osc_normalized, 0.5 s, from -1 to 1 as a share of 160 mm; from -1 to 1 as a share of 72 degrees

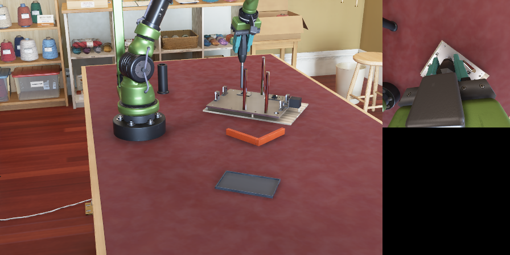R 415 229 200, -3 39 -92, 99 11 1, 37. Camera -162 -1522 617, 20 91 -37, 98 -22 -1

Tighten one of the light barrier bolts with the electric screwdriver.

[-0.002, -0.039, -0.042, 0.000, 0.000, 0.000, 0.57]
